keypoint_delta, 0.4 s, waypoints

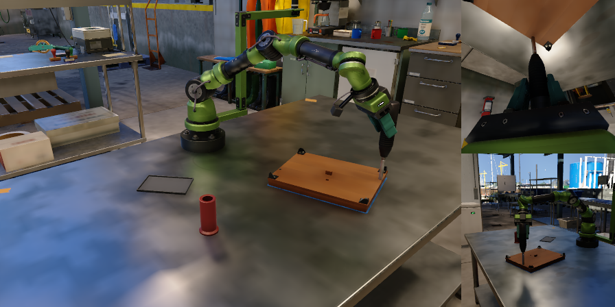R 419 351 945, 55 82 13, -23 0 97, 37. Camera 534, -1 40 91, 100 2 0

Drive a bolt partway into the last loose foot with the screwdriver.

R500493502497500506504500488
